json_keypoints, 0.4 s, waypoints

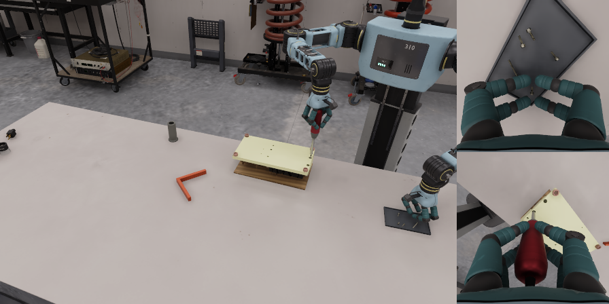R 511 -120 256, -1 4 -100, 91 -42 -3, 7, tips 19 -13 128, 19 10 128, -19 11 128, -19 -12 128. L 478 302 15, 2 -1 -100, -52 -85 0, 4, tips 19 10 109, 19 -10 109, -19 -10 109, -19 10 109. Base. Camera 1567 343 929, -62 -52 -59, -65 76 0
{"right": {"points": [512.6, -124.4, 375.4, 499.1, -114.4, 255.9, 523.4, -125.6, 255.2], "thumb": [18.5, -12.6, 128.3], "index": [18.6, 10.5, 127.7], "middle": [-18.6, 11.0, 127.9], "ring": [-18.6, -11.9, 128.1]}, "left": {"points": [475.1, 303.2, 134.6, 471.6, 291.4, 14.6, 484.1, 311.8, 14.6], "thumb": [18.6, 10.1, 108.9], "index": [18.6, -10.0, 109.0], "middle": [-18.6, -10.5, 109.0], "ring": [-18.6, 10.2, 109.0]}, "base": [0.0, 0.0, 0.000]}

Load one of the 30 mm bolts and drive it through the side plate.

{"right": {"points": [512.6, -126.2, 372.6, 502.1, -117.7, 253.0, 520.3, -126.0, 252.4], "thumb": [17.9, -7.7, 126.7], "index": [20.6, 0.6, 122.6], "middle": [-16.6, 1.9, 123.2], "ring": [-16.6, 0.1, 122.2]}, "left": {"points": [475.0, 303.2, 134.6, 471.6, 291.4, 14.7, 484.0, 311.7, 14.7], "thumb": [18.6, 9.9, 109.3], "index": [18.6, -10.1, 108.9], "middle": [-18.6, -10.4, 109.2], "ring": [-18.6, 11.0, 109.1]}, "base": [0.0, -0.1, 0.000]}
